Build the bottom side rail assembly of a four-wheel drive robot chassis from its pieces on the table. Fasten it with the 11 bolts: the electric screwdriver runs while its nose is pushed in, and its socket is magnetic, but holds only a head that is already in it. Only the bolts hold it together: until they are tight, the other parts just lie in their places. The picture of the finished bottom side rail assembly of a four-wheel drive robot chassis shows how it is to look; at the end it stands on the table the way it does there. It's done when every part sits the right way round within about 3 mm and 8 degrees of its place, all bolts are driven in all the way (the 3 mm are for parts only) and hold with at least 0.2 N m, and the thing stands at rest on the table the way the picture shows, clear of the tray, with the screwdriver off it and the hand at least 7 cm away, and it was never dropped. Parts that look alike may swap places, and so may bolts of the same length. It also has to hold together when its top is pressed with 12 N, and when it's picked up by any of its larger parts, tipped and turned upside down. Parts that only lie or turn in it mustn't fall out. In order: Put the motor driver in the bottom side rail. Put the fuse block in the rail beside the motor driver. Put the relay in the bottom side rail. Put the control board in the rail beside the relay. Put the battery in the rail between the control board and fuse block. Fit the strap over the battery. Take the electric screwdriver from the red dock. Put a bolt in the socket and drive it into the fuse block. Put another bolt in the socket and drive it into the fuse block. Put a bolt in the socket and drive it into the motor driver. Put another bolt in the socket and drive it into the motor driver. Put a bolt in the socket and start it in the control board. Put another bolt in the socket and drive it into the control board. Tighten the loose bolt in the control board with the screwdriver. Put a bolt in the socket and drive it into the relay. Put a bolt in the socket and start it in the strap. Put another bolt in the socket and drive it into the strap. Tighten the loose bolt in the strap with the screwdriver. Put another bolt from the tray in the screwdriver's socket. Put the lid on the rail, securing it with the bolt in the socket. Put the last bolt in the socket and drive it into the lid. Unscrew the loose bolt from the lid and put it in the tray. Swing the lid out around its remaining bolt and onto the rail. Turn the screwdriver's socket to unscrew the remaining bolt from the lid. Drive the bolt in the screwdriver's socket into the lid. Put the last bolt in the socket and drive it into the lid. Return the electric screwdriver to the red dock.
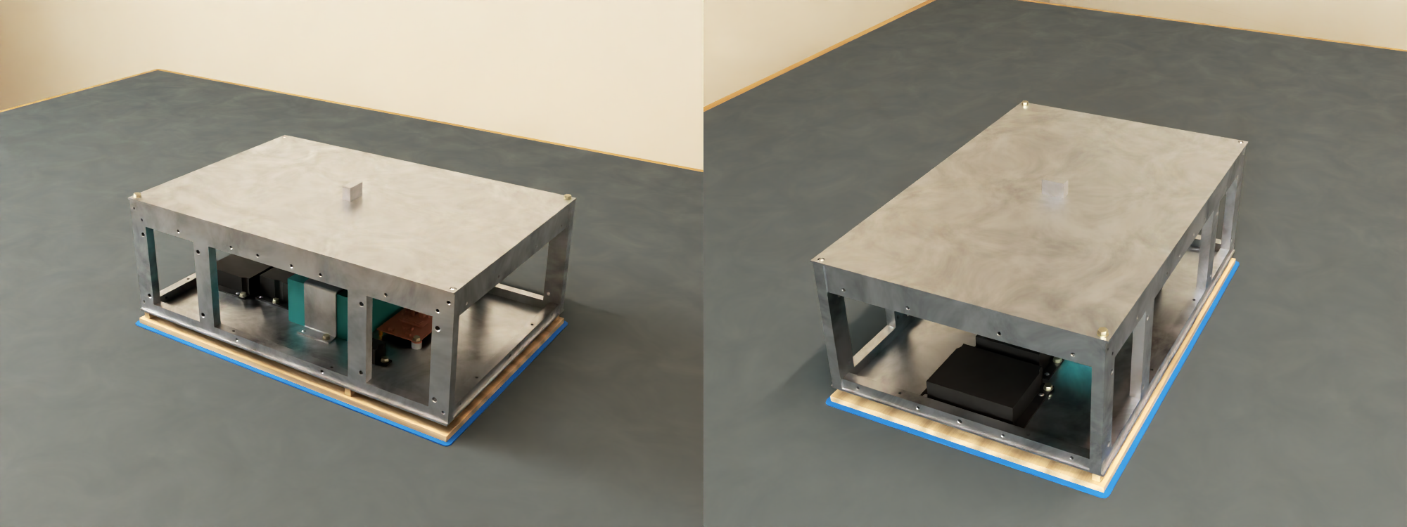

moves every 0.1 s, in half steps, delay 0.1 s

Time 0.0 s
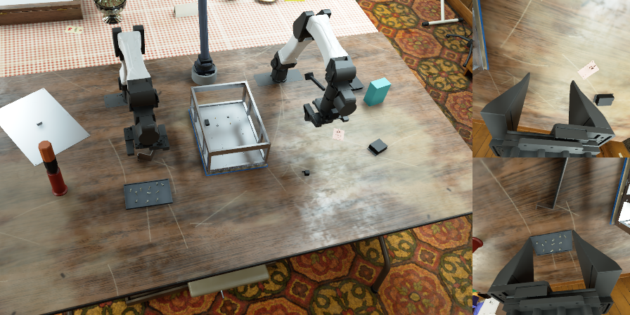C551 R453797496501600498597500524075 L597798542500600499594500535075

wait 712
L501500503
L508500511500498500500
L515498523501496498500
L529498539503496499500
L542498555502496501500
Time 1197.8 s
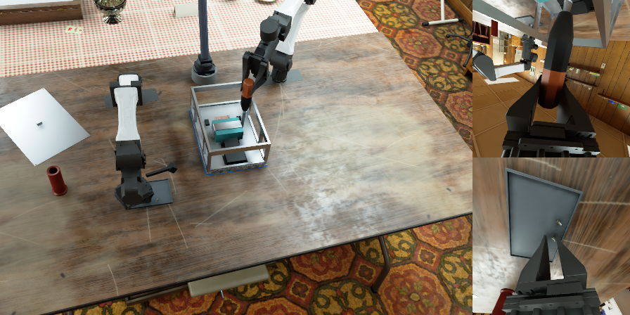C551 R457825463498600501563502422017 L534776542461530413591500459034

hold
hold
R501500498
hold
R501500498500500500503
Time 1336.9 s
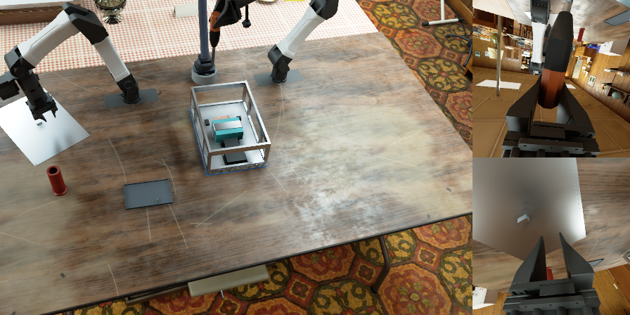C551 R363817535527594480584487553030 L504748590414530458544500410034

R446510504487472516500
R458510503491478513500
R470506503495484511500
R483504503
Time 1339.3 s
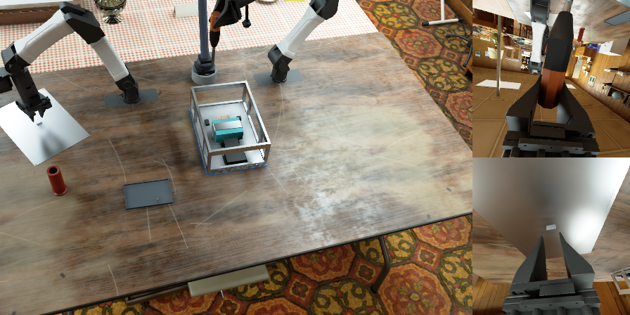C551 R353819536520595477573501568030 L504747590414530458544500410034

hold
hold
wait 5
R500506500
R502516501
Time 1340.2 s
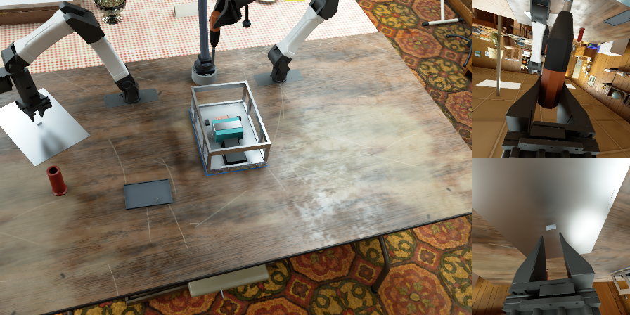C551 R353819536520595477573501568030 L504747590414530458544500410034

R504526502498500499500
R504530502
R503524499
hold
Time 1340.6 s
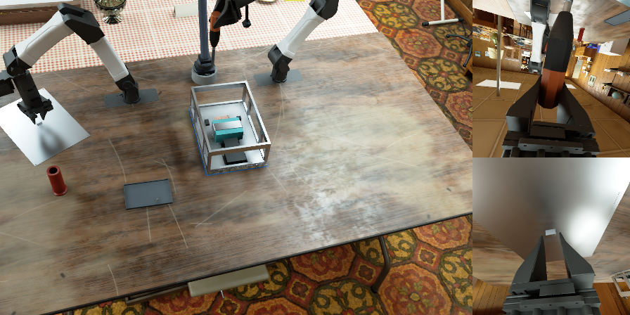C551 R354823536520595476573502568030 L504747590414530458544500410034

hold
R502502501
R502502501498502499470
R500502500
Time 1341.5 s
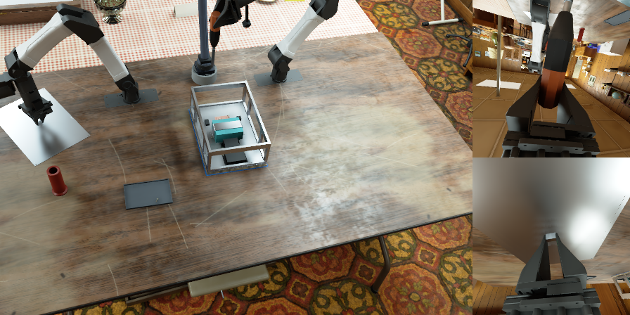C551 R354825536520595475573502568017 L504747590414530458544500410034

hold
hold
hold
hold
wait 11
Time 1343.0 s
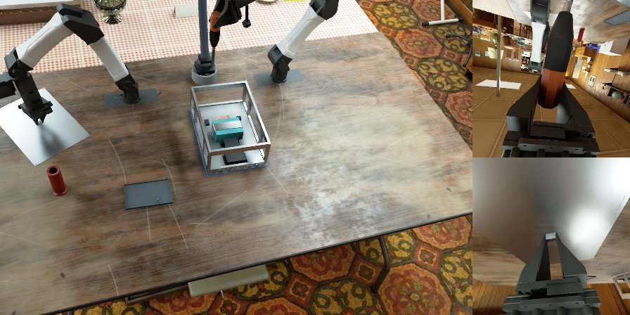C551 R354825536520595475573502568017 L504747590414530458544500410034

hold
hold
hold
hold
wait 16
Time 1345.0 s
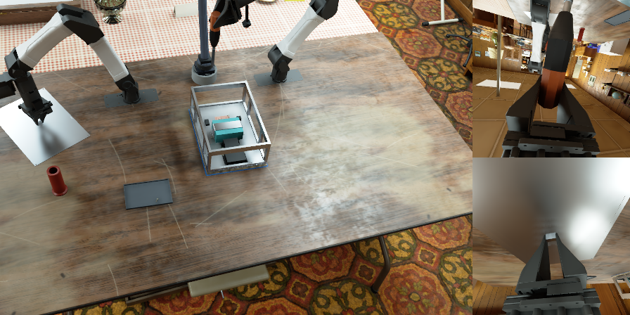C551 R354825536520595475573502568017 L504747590414530458544500410034

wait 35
R500500500
hold
hold
hold
hold
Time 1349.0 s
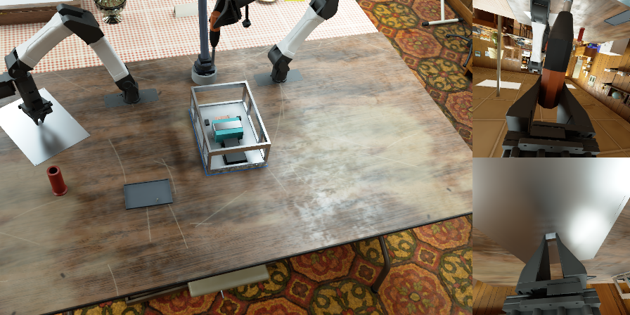C551 R354825536520595475573502568017 L504747590414530458544500410034

hold
hold
hold
hold
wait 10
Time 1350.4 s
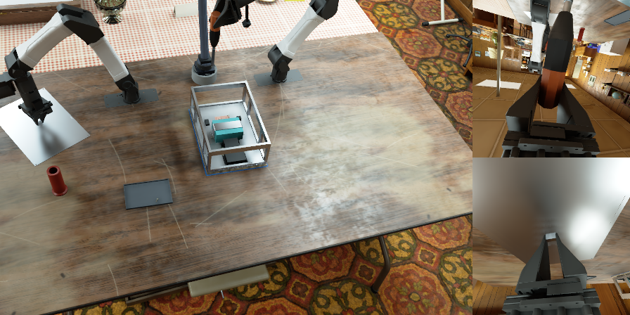C551 R354825536520595475573502568017 L504747590414530458544500410034

hold
hold
hold
hold
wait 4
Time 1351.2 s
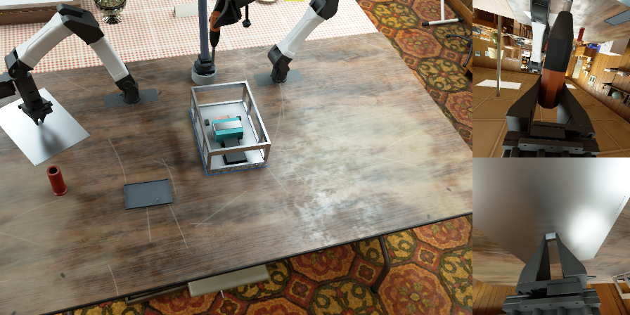C551 R354825536520595475573502568017 L504747590414530458544500410034

hold
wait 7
R500496500
R501492498
R504478496498500499500
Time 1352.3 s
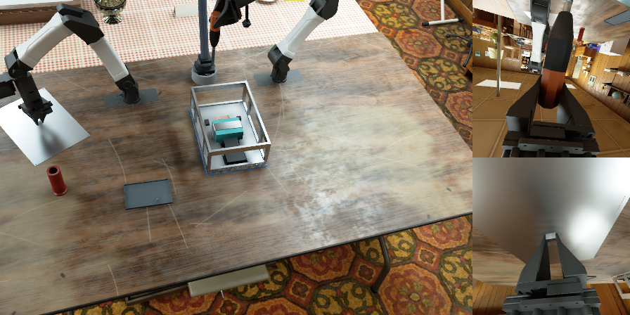C551 R354825536520595475573502568017 L504747590414530458544500410034

R510464494496502500500
R521446486493504501500
R532432476489506499500
R547426461486508497500
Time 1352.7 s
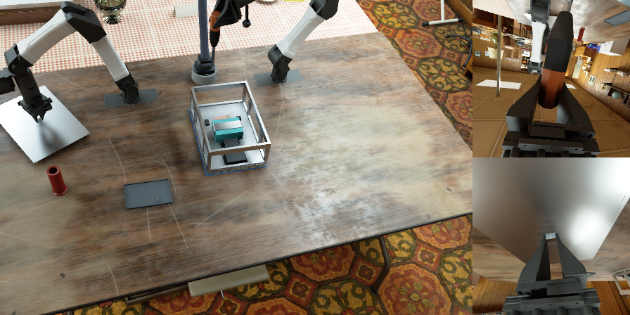C551 R355819535520594473574504567017 L504747590414530458544500410034

R559426449484508496500
R570430441485508495500
R577432440486508493500
R585436438487508491500
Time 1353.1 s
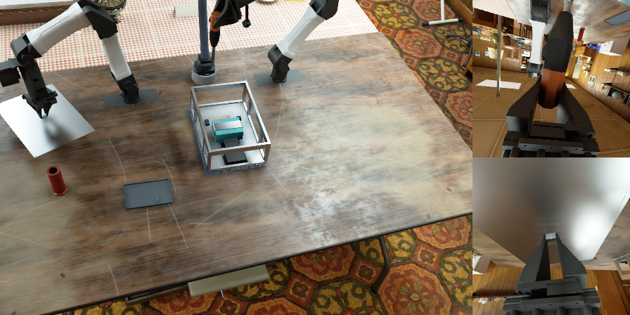C551 R365806527520591465577508563017 L504747590414530458544500410034

R591442439487506491500
R595448440488504492500
R598450444491502491500
R597454450493502492500
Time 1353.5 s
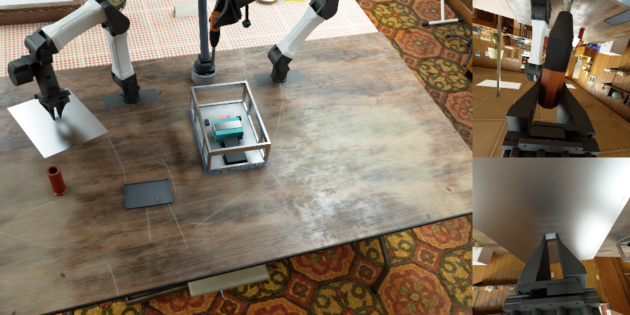C551 R381795516523588458580508560017 L504747590414530458544500410034

R598458453493500492500
R599460454494500490500
R599460454494500490500
R601460455494500490500
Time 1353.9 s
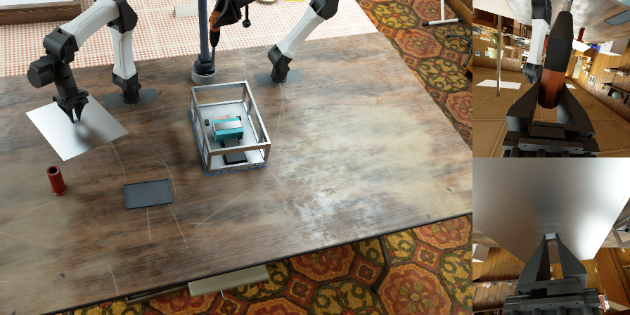C551 R399787507527586456580505560017 L504747590414530458544500410034

R605460457496500491500
R608460467496498491500
R611458480496498491500
R612462487498500490500
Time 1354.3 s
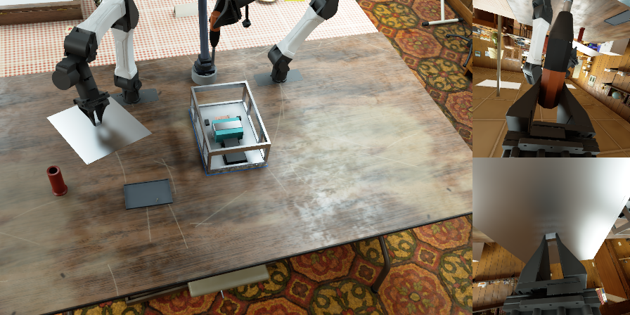C551 R419780500532584456580501560017 L504747590414530458544500410034

R613462490498500490500
R614464492498500490500
R615464495498500490500
R618466501498502490500
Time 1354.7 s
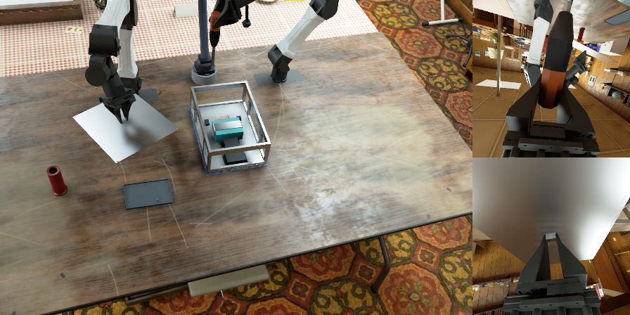C551 R437775499536583457580496560017 L504747590414530458544500410034

R621466505500502491500
R619468513501502489500
R614472517501504489500
R613478525503504490500
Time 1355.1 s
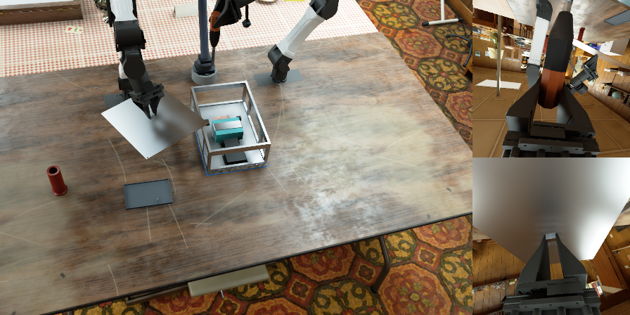C551 R461769502540582459580491560017 L504747590414530458544500410034

R613482530505506491500
R613486533505506491500
R613488537504506493500
R612494545505508494500
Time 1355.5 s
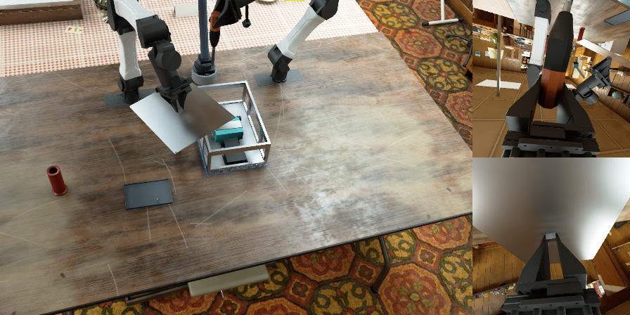C551 R482767508541583462581485556017 L504747590414530458544500410034

R607500550507510495500
R602508556508512497500
R596516558508514502500
R592526558508516506500
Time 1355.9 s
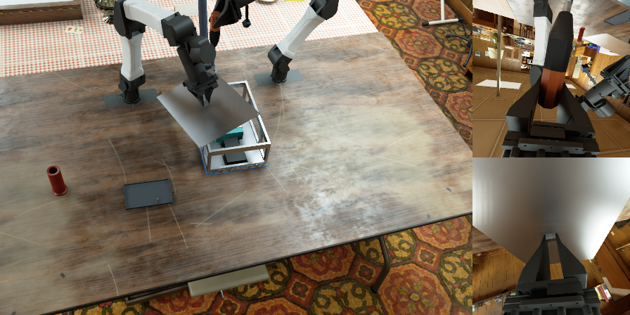C551 R501768518539585465584482551017 L504747590414530458544500410034

R584536556509520509500
R570548553509522513500
R553558547506522519500
R533562537504522522500
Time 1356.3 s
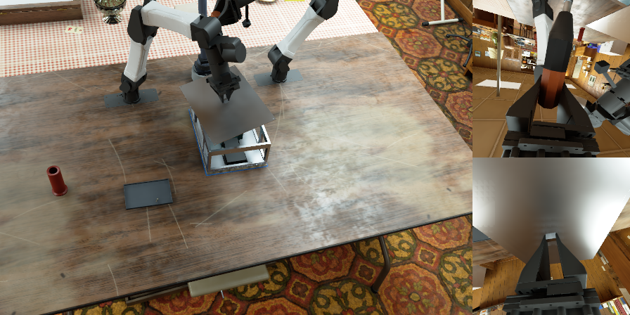C551 R516776530528591468591486539017 L504747590414530458544500410034

R520562528503520521500
R508548515503516517500
R503532508501510512500
R501516503499506506500
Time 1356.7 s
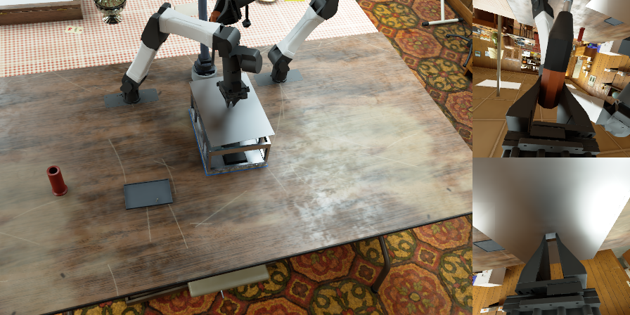C551 R520787536511594469596498528017 L504747590414530458544500410034

hold
hold
hold
hold
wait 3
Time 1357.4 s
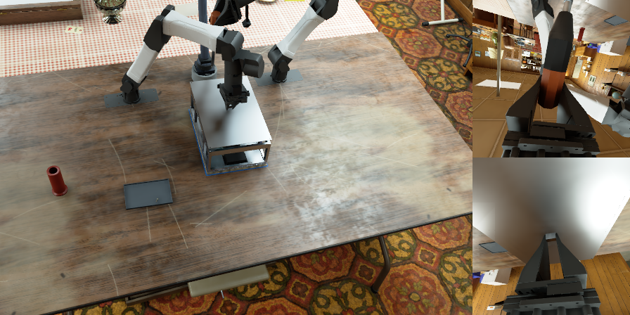C551 R519790536505595469597502524017 L504747590414530458544500410034

hold
hold
hold
hold
hold
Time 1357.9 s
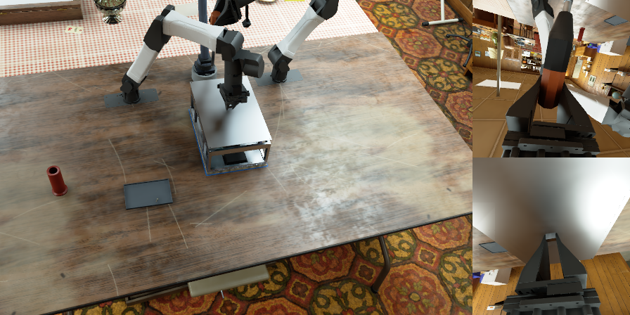C551 R519790536505595469597502524017 L504747590414530458544500410034

hold
hold
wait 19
R503500499
R503504499
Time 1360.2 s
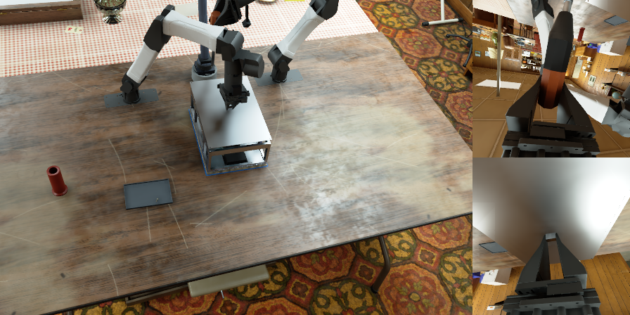C551 R519790536505595469597502524017 L504747590414530458544500410034

R505508498
R506508496
R506508496497502496500
hold
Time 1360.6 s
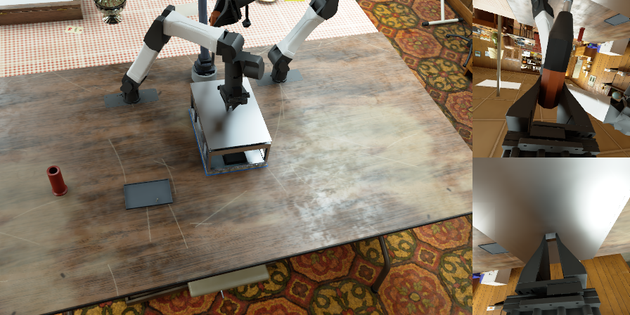C551 R519792536505595469597503524017 L504747590414530458544500410034

hold
hold
hold
hold
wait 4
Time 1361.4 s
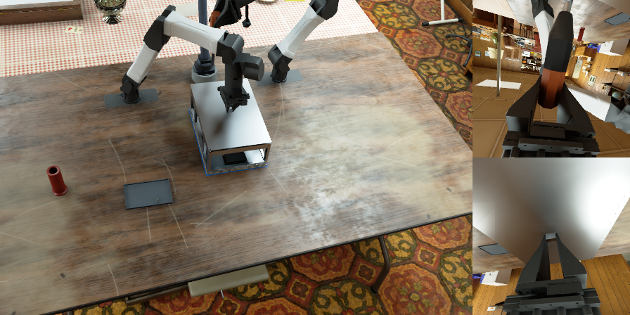C551 R520793536505595469597502523017 L504747590414530458544500410034

hold
hold
hold
hold
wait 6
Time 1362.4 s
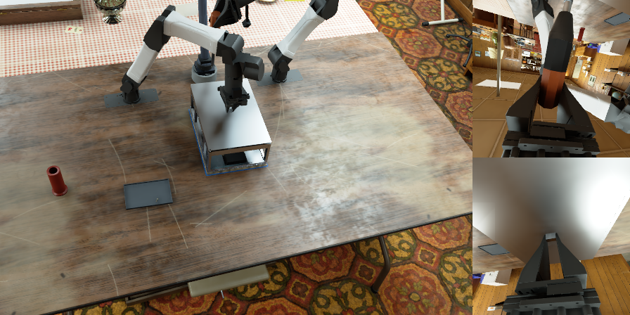C551 R520793536505595469597502523017 L504747590414530458544500410034

hold
hold
hold
hold
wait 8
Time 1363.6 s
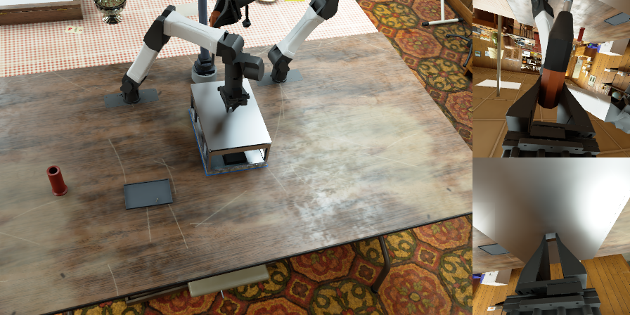C551 R520793536505595469597502523017 L504747590414530458544500410034

hold
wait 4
R504498497497500496500
R504500496
R504500496495500497500
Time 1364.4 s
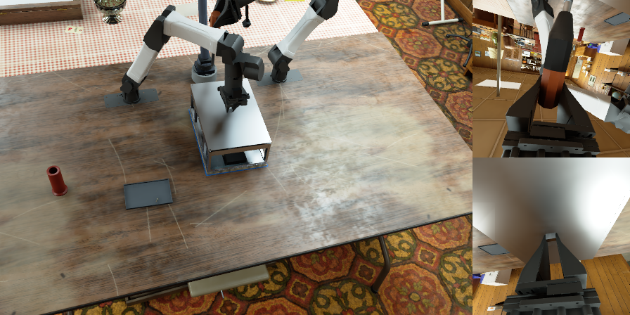C551 R520793536505595469597502523017 L504747590414530458544500410034

hold
hold
R504496497499500497500
hold
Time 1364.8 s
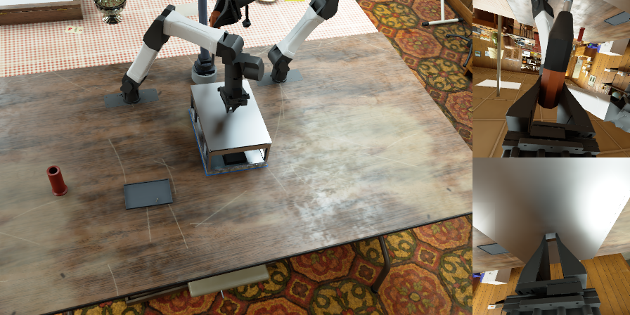C551 R520794536505594468597503524017 L504747590414530458544500410034

hold
hold
R504496497
hold
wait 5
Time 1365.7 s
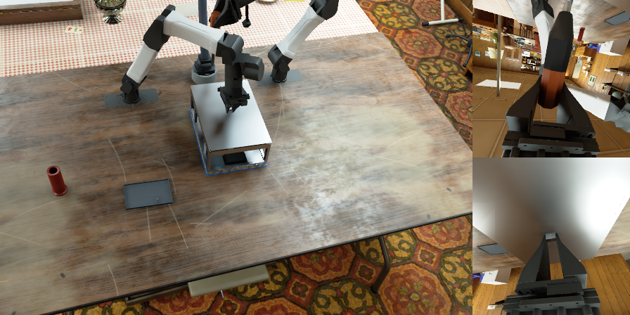C551 R520794536505595468597502524017 L504747590414529458544500410034

hold
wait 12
R504496497
R504498497499500497500
R504498497
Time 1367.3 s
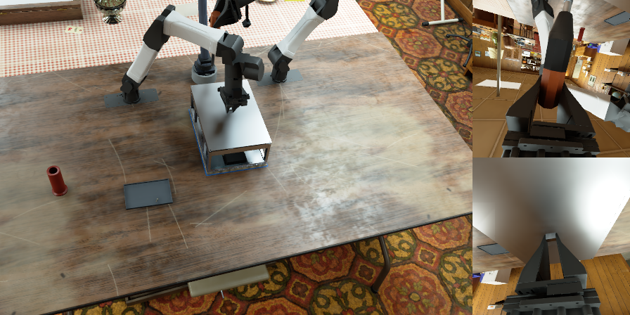C551 R520794536505595468597503524017 L504747590414529458544500410034

R504498497
R504500497502500496500
R504500497
R504498497
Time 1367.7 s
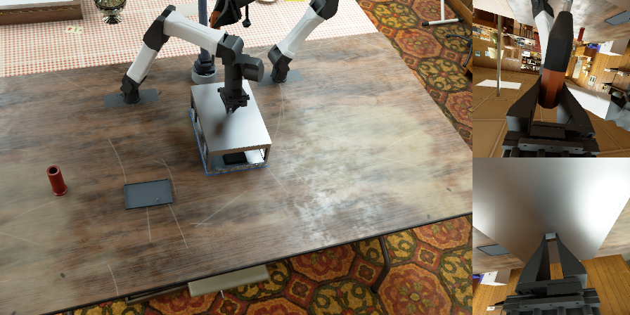C551 R520795536506595469597502524017 L504747590414529458544500410034

hold
hold
hold
hold
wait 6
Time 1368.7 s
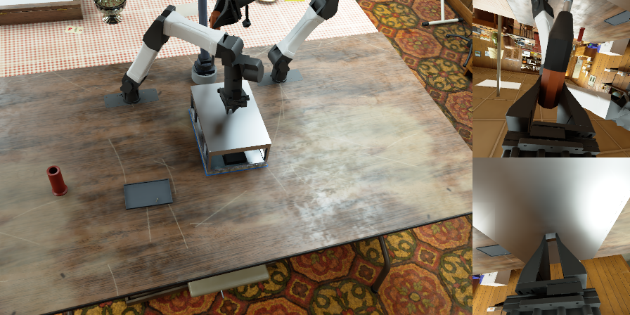C551 R520795536506595469597502524017 L504747590414529458544500410034

hold
hold
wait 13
R503498499
R501500498500500500500
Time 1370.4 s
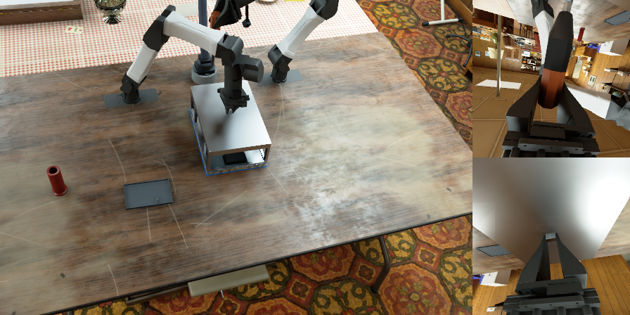C551 R520795536506595469597502524017 L504747590414529458544499410034

R500502500
R500500500
hold
hold
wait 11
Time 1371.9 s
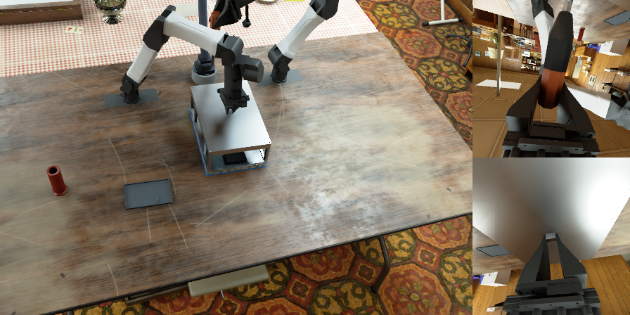C551 R520795536506595469597502524017 L504747590414529458544499410034

hold
hold
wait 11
R500500500500500500514
R502500501503500499508
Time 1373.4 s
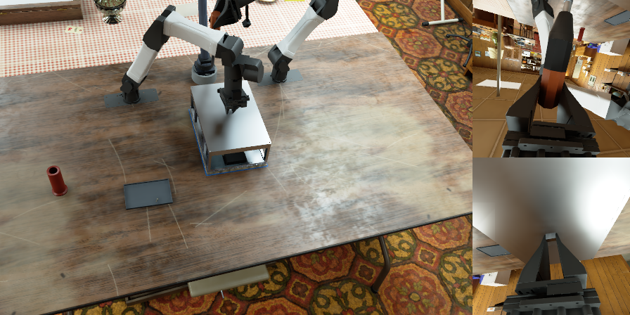C551 R520795536506595469597502524017 L504747590414529458544499410034

hold
hold
hold
hold
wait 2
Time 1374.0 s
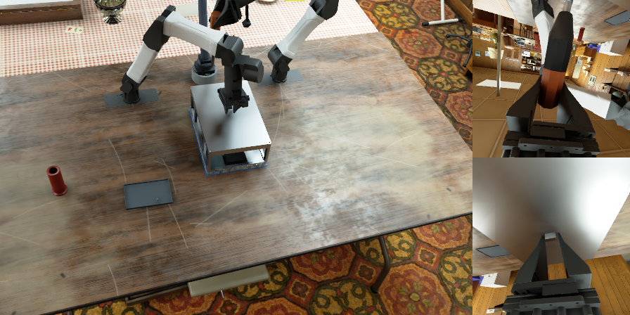C551 R520795536506595470597501523025 L504747590414529458544499410034

hold
hold
hold
hold
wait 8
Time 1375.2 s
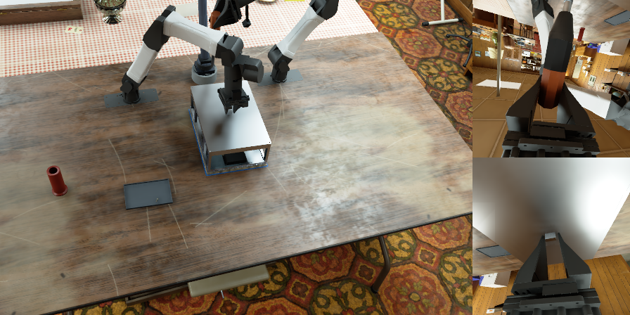C551 R520795536506595470597501523025 L504747590414529458544499410034

hold
hold
hold
hold
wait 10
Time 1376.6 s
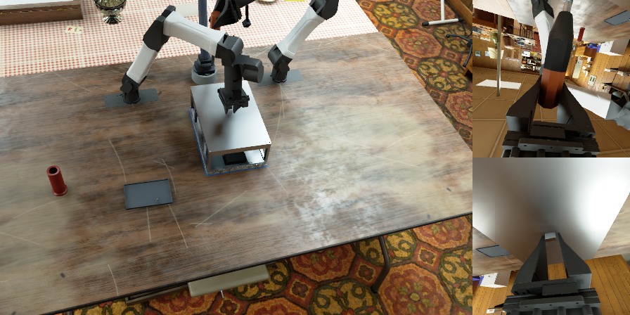C551 R520795536506595470597501523025 L504747590414529458544499410034

hold
hold
hold
hold
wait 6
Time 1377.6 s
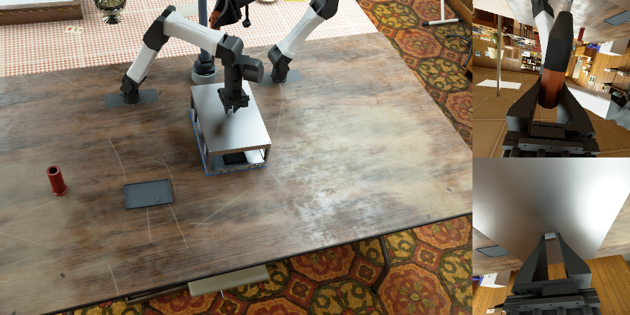C551 R520795536506595470597501523025 L504747590414529458544499410034

hold
hold
hold
hold
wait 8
